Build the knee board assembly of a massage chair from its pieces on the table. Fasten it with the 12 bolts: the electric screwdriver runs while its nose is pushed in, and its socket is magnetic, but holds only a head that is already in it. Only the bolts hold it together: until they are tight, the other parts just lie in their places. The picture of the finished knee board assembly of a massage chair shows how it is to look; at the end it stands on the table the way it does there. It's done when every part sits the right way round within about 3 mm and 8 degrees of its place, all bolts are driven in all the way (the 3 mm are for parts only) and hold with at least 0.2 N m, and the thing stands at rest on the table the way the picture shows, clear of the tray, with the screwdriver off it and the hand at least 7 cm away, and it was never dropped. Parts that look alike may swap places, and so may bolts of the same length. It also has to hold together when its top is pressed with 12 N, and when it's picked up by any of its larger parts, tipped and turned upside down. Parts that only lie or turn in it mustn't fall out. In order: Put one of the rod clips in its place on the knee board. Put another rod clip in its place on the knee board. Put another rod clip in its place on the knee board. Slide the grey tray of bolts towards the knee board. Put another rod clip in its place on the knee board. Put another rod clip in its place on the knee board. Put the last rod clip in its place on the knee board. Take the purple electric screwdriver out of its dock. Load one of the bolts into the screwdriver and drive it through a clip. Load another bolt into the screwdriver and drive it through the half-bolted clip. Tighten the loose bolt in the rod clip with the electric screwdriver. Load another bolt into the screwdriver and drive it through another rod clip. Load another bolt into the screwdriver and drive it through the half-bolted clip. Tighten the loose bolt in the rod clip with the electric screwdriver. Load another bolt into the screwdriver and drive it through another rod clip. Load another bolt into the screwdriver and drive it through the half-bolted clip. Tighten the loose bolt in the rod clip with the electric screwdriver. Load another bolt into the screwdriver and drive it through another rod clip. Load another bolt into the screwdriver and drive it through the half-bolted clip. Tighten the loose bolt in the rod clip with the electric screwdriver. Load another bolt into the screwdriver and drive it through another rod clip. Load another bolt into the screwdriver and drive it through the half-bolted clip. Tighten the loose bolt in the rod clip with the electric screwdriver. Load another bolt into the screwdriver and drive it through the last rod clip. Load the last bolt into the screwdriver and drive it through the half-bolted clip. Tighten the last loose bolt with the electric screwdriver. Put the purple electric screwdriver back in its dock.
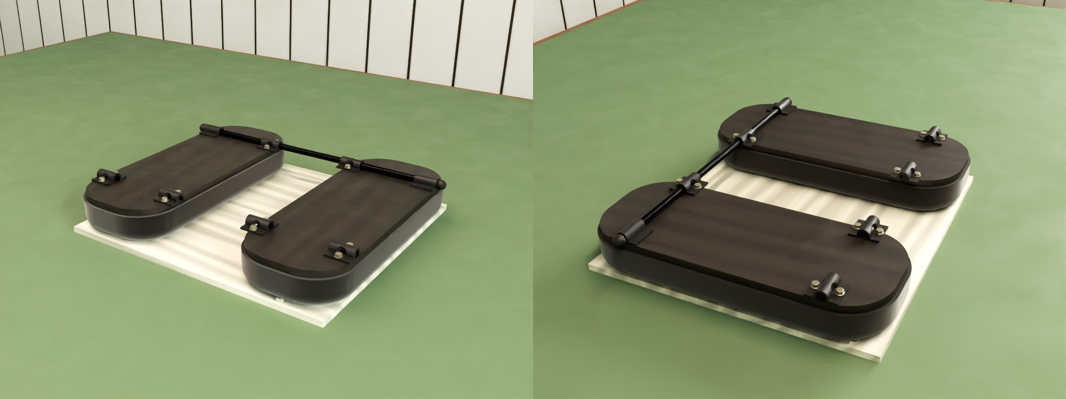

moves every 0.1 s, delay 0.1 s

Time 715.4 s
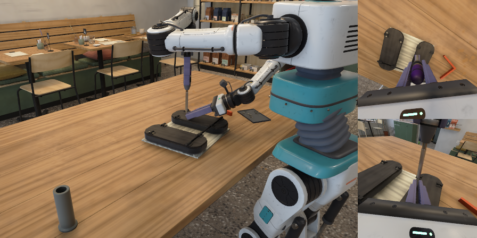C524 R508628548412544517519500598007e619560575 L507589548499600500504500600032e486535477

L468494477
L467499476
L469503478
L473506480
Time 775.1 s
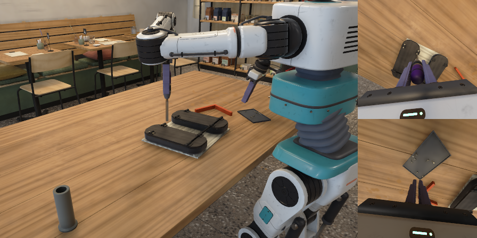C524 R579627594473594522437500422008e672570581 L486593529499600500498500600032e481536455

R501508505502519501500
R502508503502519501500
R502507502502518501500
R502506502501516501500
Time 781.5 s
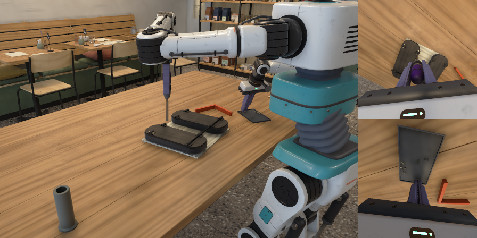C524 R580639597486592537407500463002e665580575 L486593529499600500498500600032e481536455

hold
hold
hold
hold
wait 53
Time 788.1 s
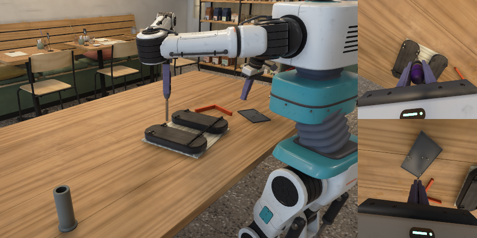C524 R576622592481597517436501423002e664570582 L486593529499600500498500600032e481536455

R487488488495467491500
R487489488496467491500
R486491487498468490500
R486492487499468490500
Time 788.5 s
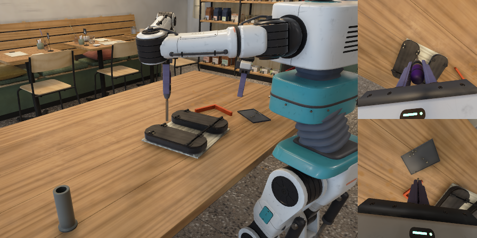C524 R570616585493600501486500401002e648562585 L486593529499600500498500600032e481536455

R486493487500467489500
R485493488502467489500
R483494487503467490500e463476497
R483495487504468491500
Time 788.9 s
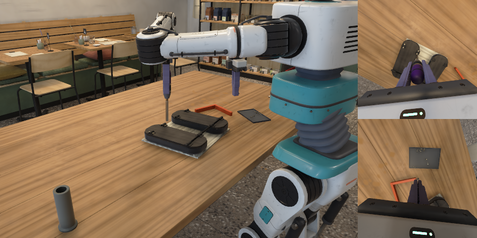C524 R563614579509600504535500407002e631555584 L486593529499600500498500600032e481536455

R483495486505468492500e466478492
R482496485506468492500e467476490
R481497486507467493500
R481498486508467493500
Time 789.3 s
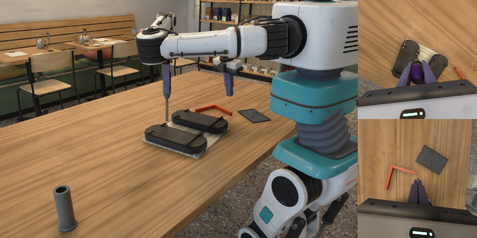C524 R556612574516597517571500430002e620547581 L486593529499600500498500600032e481536455

R481498485509468494500
R481498485510468496500
R482499483510467498500
R482500483510467499500e488490492
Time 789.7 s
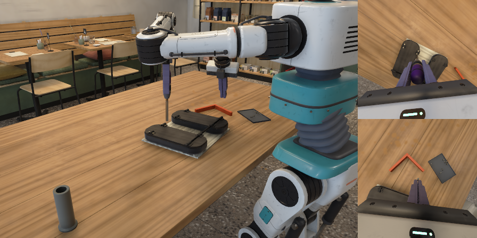C524 R547612566508592539598501479002e608543574 L486593529499600500498500600032e481536455

R482501483510468499500
R481502482510468500500
R481502481510468502500
R482502481509467503500
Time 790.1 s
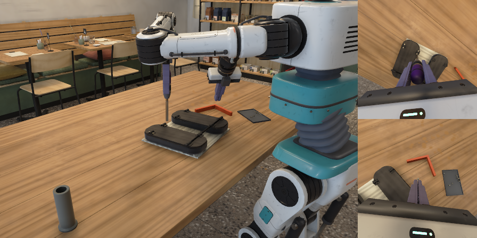C524 R540612558485584552596500527002e605539571 L486593529499600500498500600032e481536455

R483502481509467504500e504498504
R483503482509468506500
R483505482508468507500
R483506482507468507500
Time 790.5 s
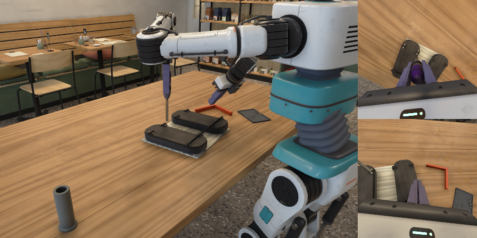C524 R532614550453574548571500570002e607538573 L486593529499600500498500600032e481536455

R484507482506467508500
R485510481505468509500
R484515480503471509500
R486520483502476507500
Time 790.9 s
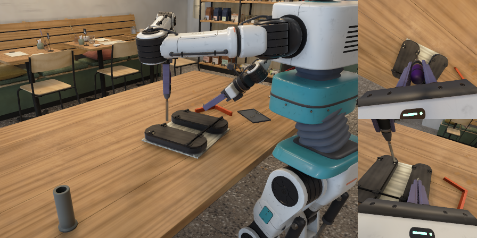C524 R525619542427563525532500595002e613539578 L486593529499600500498500600032e481536455

R491524490501486504500
R496525496500495502500
R498519498
R500512500
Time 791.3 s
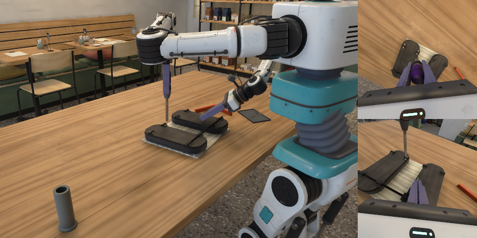C524 R523628539422560515519500598002e614546577 L486593529499600500498500600032e481536455

hold
R501505501
hold
hold
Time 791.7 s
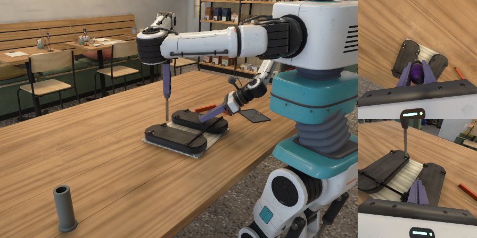C524 R522628539421559516519500598002e615547577 L486593529499600500498500600032e481536455

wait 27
L501497501
L504490502500501500500
L512484504500503500500
L526483507500506500500
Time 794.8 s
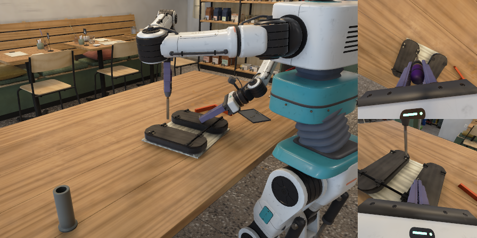C524 R522628539421559516519500598002e615547577 L489589530499600500500500600032e481535457

L538485510500509500500
L545489512500511500500
L547493511500512500500
L544497511500511499500e506497525
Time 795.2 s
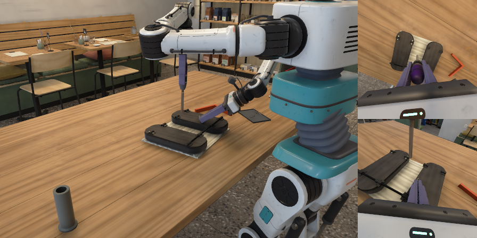C524 R522628539421559516519500598002e615547577 L507585534498600500515500599032e483534466

L539500510500509499500
L532505509500508499500
L524509507500506500500
L513510504
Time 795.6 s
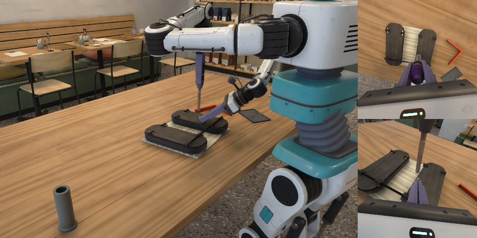C524 R522628539421559516519500598002e615547577 L521587538498600500527500596032e485535475

L505509502
L501505500500500499500
hold
hold
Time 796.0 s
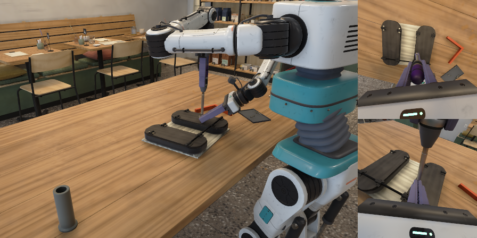C524 R522628539421559516519500598002e615547577 L523589538499600500528500596032e486536475

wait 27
L499500501
L496501501
L493503502
L493504502
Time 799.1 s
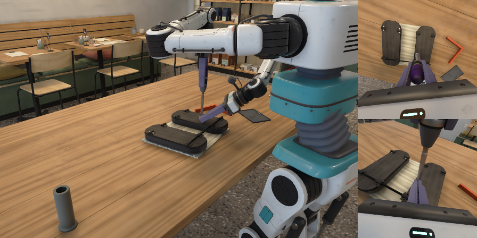C524 R522628539421559516519500598002e615547577 L522589539499600500528500596032e485536475

L496504501
L498504500
L500503500
L500502500
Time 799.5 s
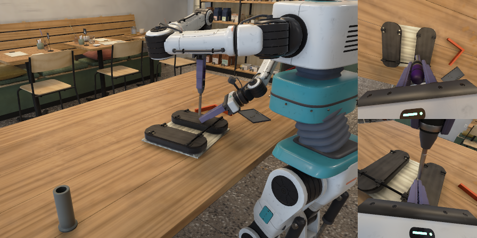C524 R522628539421559516519500598002e615547577 L520591539499600500528500596032e485537474

L499501500
L498501500
L497501501
L498500500
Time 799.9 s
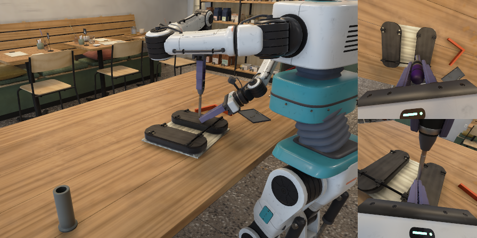C524 R522628539421559516519500598002e615547577 L520592539499600500528500596032e485538474

L500499499
L501498498
L501499498
L501499500499496500500
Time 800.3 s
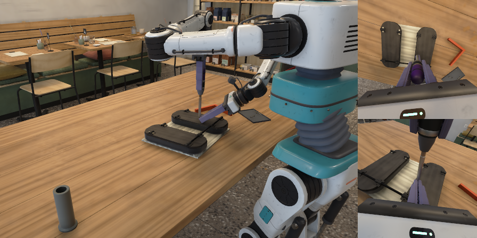C524 R522628539421559515519500598002e615547577 L520592539499600501528499596032e485538473

L500499501499492500500
L501499502499490500500
L501499502500491500500
L500499502500498500500
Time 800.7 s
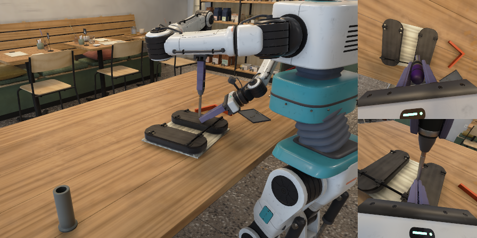C524 R522628539421559516519500598001e615547577 L521592539498600500516500599032e486538475

L498499501500507499500
L497499501501514499500
L497499500501517500500
L499499500501515501500
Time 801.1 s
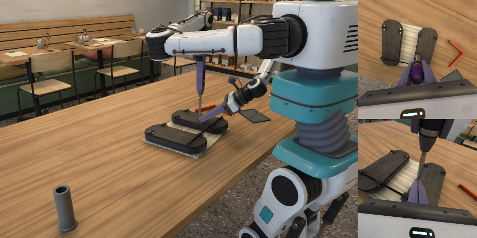C524 R522628539421559516519500598001e615547577 L520592539499600500529500596032e485538474

L501499500500511501500
L501499500500500501500
L500499500500491500500e500497500
L500499500500491500500
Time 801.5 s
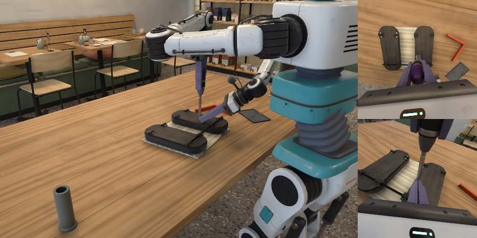C524 R522628539421559516519500598002e615547577 L520592539498600500536500593032e485538474

hold
hold
hold
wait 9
R501505501499500498515
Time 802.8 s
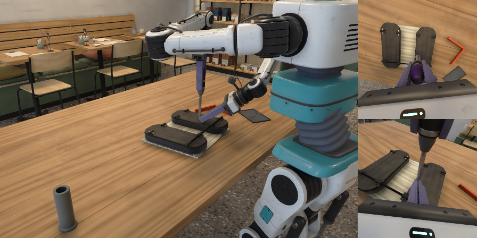C524 R522628539421559516519500598002e615547577 L520592539498600500531500595032e485537474

R501505501499500498507
hold
hold
hold
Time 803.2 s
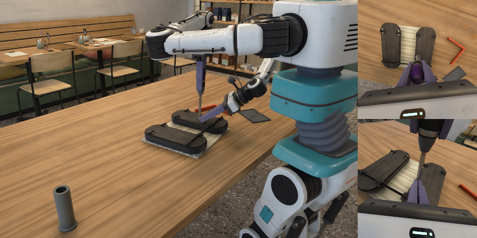C524 R522628539421559515518500598007e615547577 L520592539498600500531500595032e485537474

R501505501500501498500
hold
hold
hold
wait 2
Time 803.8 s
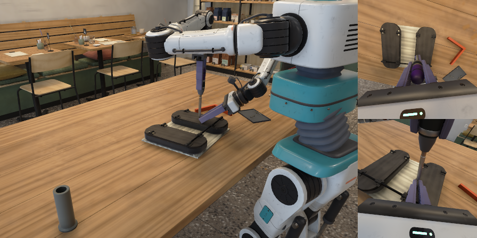C524 R522628539421559515519499598007e615547577 L520592539498600500531500595032e485537474

hold
hold
hold
hold
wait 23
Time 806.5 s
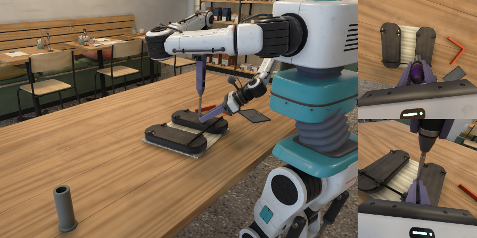C524 R522628539421559515519499598007e614547577 L520592539498600500531500595032e485537474

L499494500
L499485499
L500482487
L501486471
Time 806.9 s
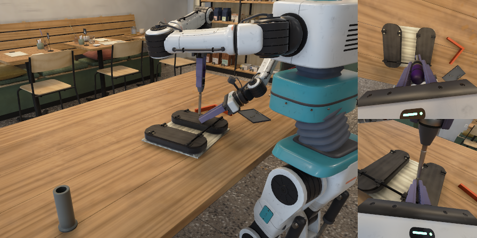C524 R522628539421559515519500598007e614547577 L520588537498600500531500595032e485535473

L501492458
L502498452
L503504454
L503507458
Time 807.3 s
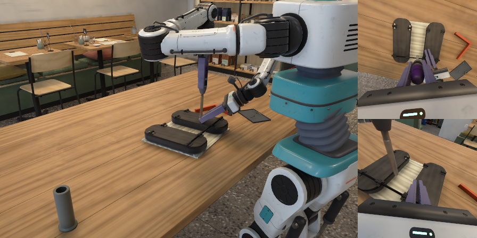C524 R522628539421559515519500598007e615547577 L521586517498600501531499595032e481535457

L503509465
L502511473
L500512483
L500511492
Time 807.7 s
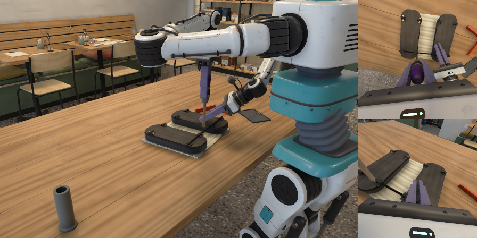C524 R522628539421559515519500598007e615547577 L522591505498600501531500595032e481536445

L500507498
hold
hold
hold
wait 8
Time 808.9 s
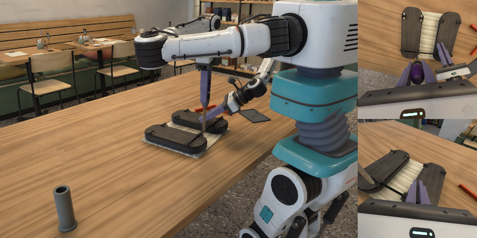C524 R522628539421559515519500598007e614547577 L522593505498600500531500595032e481537444

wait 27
L500500500
L498503500
L495508501
L495508501
L497505501
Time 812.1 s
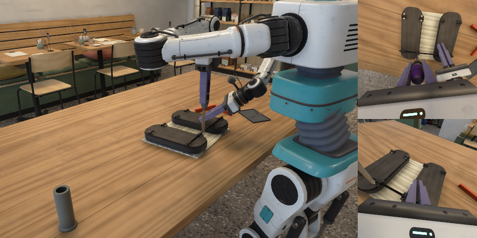C524 R522628539421559515519500598007e614547577 L521595505498600500531500595032e481537443

L499502501
L500501501
L500501500
L500502500
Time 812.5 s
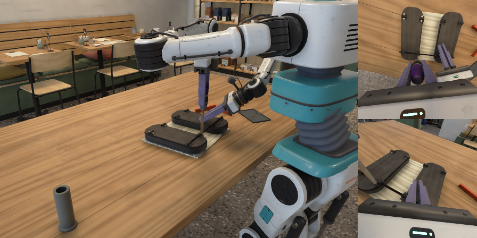C524 R522628539421559515519500598007e614547577 L521596505498600500531500595032e481538443

hold
hold
L500502500
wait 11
L500500501
L500498501
L500497501
hold
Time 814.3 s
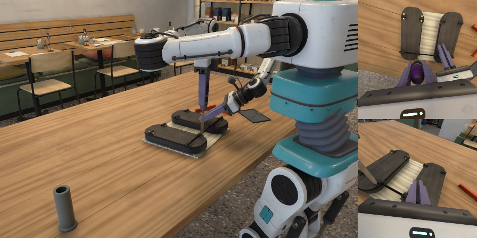C524 R522628539421559515519500598007e614547577 L521596505498600500531500595032e481538443

hold
L500501500
L500502500
L499502501
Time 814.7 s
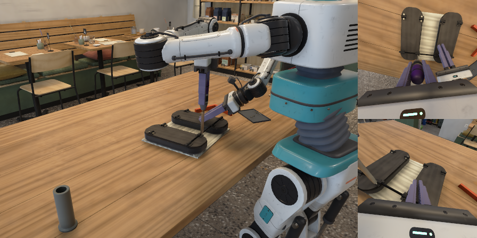C524 R522628539421559515519500598007e614547577 L521596505498600500531500595032e481538443

L499502501
L500502500
hold
hold
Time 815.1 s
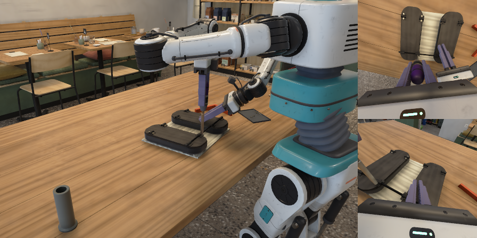C524 R522628539421559515519500598007e614547577 L521597505498600500531500595032e481538443

hold
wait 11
L499500500
hold
L499501500
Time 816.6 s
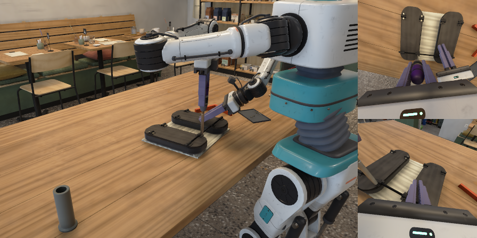C524 R522628539421559515519500598007e614547577 L521597505498600500531500595032e481538443

hold
L500501500
L500501500
hold
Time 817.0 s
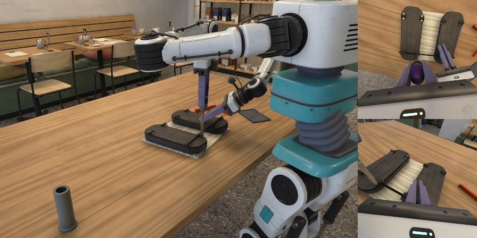C524 R522628539421559515519500598007e614547577 L521597505498600500531500595032e481538443

hold
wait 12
L500501501
L501501502
L501500503
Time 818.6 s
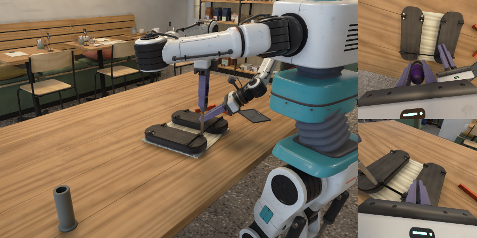C524 R522628539421559515519499598007e614547577 L521597505498600500531501595032e481538443

L501500502
L500500499
L500499498
L500499497
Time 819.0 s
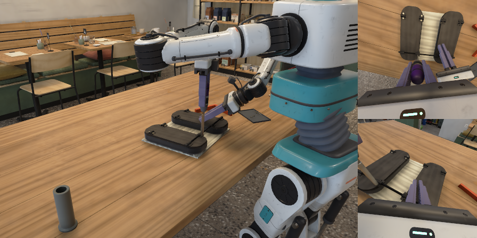C524 R522628539421559515519500598007e614547577 L521598505498600500531500595032e481539444

L499500498
L498500500
L496500501
L496500502
